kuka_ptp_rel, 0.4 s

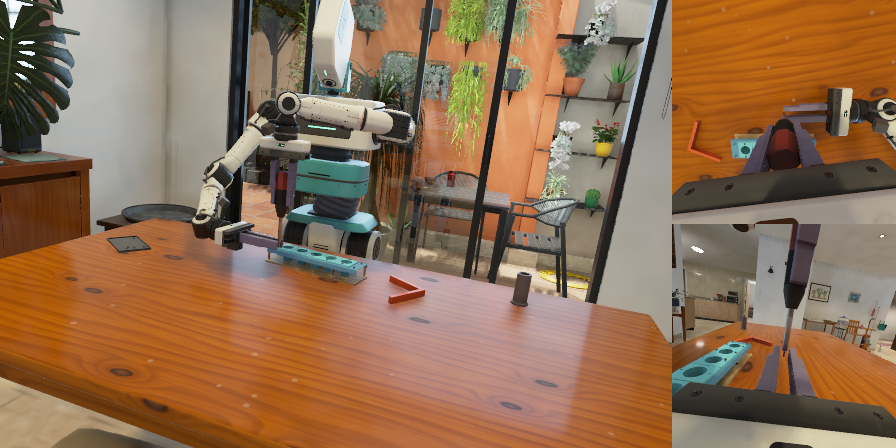R joints 38 21 -56 57 -34 58 -111, 519 42 105, 9 100 0, 100 -9 0, 16. L joints 94 14 -85 73 -88 97 61, 521 51 231, -1 0 -100, 2 -100 0, 34. Torso joints 370. Base. Camera 1725 634 500, -92 -32 -23, -35 93 10

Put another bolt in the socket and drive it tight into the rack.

L: PTP_REL {A1 1.66, A2 -0.11, A3 0.92, A4 -0.32, A5 1.15, A6 1.73, A7 0.03}
L: GRIP(0.0)
